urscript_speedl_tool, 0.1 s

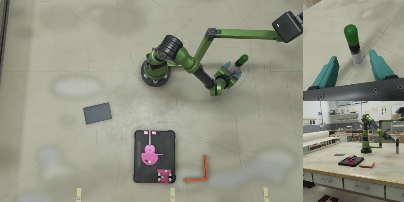R 417 1163 374, 59 55 59, 71 -1 -70, 66. Camera 1364, 1 98 18, 100 -1 0

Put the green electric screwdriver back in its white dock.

speedl(in_tool([0.007, 0.003, -0.026, 0.00, 0.00, 0.00]), a=5)
rq_move(77)
